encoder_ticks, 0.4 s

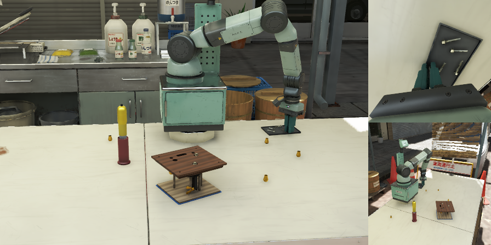R joints -65 64 31 106 -64 31 15, 11 426 19, 0 0 -100, -81 -59 0, 9. Camera 1838 -210 707, -94 9 -33, 9 100 1
1310,2772,2397,3253,1316,2396,2217,9

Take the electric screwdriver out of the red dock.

1319,2754,2406,3265,1328,2403,2213,10
